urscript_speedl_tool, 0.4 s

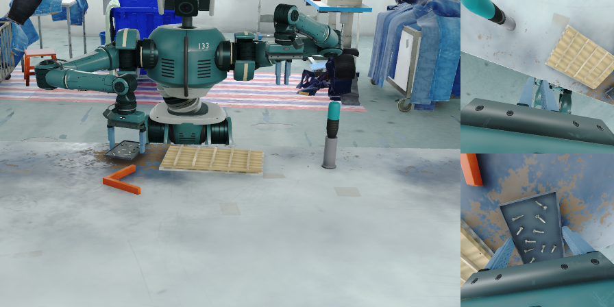R -315 675 1833, 0 100 0, -96 0 29, 96. L 180 449 1872, 0 100 0, -98 0 -18, 16. Base. Camera 705, 1 35 94, 100 -3 0

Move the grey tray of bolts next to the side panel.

speedl(in_tool([0.001, -0.002, 0.029, 0.01, 0.00, -0.02]), a=5) # right
rq_move(69) # right
speedl(in_tool([0.000, 0.000, 0.000, 0.00, 0.00, 0.00]), a=5) # left
rq_move(218) # left
set_base([0.000, 0.000, 0.000])
